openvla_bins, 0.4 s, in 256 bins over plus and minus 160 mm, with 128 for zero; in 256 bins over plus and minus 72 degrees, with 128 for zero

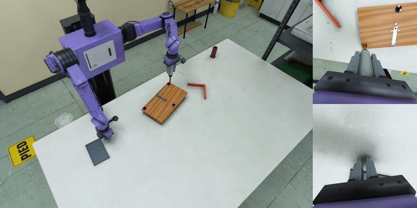R -296 212 1191, -1 61 79, 83 44 -33, 13. L 97 -221 1307, 0 62 79, -79 48 -37, 32. Base. Camera 1088, 0 -61 -79

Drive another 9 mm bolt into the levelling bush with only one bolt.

128 128 128 128 128 128 28 128 128 127 128 127 126 0 128 128 128
